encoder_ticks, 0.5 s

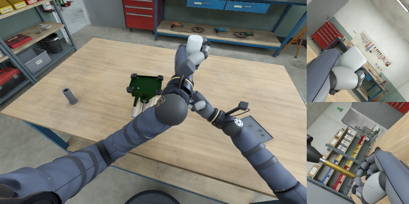R joints 14 37 -31 107 137 -28 3, 474 -44 255, -20 96 21, 98 19 2, 0, tips 18 40 106, 19 53 108, 7 45 63, -10 43 56, -22 42 51. L joints 35 -2 -52 123 -35 -66 125, 508 -102 442, 60 -80 9, -78 -60 -18, 0, tips 36 -63 103, 19 -34 73, 5 -34 74, -9 -28 70, -21 -28 69. Torso joints 690. Base. Head 7 50. Camera 127 9 637, 64 8 -77, 12 -99 0
2202,2473,1693,3270,3607,1728,2079,0,18,40,106,19,53,108,7,45,63,-10,43,56,-22,42,51,2441,2029,1458,3451,1650,1297,3466,0,36,-63,103,19,-34,73,5,-34,74,-9,-28,70,-21,-28,69,690,0,0,2048,2128,2617

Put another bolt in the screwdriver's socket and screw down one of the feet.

2200,2473,1693,3271,3606,1728,2078,0,18,37,107,19,56,108,7,45,63,-10,43,56,-22,42,51,2442,2028,1458,3452,1652,1294,3462,0,34,-74,96,20,-44,52,4,-44,50,-10,-41,47,-22,-40,47,690,0,0,2048,2128,2617
